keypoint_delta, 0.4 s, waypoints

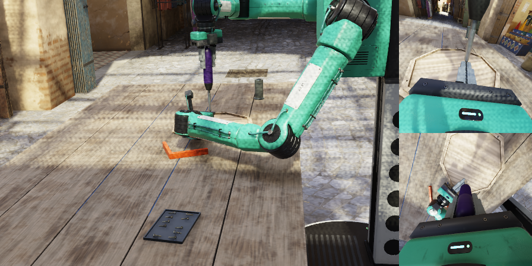R 14 329 1817, 0 100 0, 81 0 58, 33. L 11 515 1807, 41 13 90, 91 0 -41, 2. Base. Camera 589, -2 31 95, 100 5 0

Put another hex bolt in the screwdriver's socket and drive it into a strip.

R501507500507501506490501495 L500499500496499502504499498 B500500500
